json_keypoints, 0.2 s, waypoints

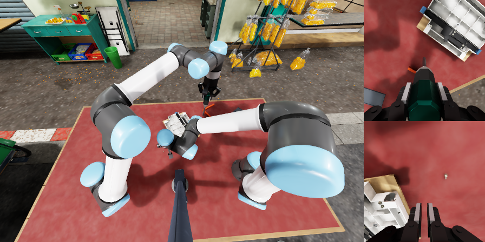R 241 69 97, 29 5 -95, -25 97 -3, 8. L 445 -196 318, -2 0 -100, 50 87 -1, 33. Camera -89 -5 852, 56 -4 -83, -6 -100 0
{"right": {"points": [205.7, 63.4, 211.3, 244.3, 55.9, 97.1, 237.3, 83.0, 96.4]}, "left": {"points": [446.7, -196.1, 437.8, 457.7, -173.0, 317.6, 431.3, -219.1, 318.0]}}

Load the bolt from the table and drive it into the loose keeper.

{"right": {"points": [213.9, 87.8, 204.0, 240.2, 82.3, 86.1, 229.7, 109.3, 86.1]}, "left": {"points": [446.7, -196.1, 439.1, 449.5, -187.5, 319.0, 439.6, -204.8, 319.2]}}
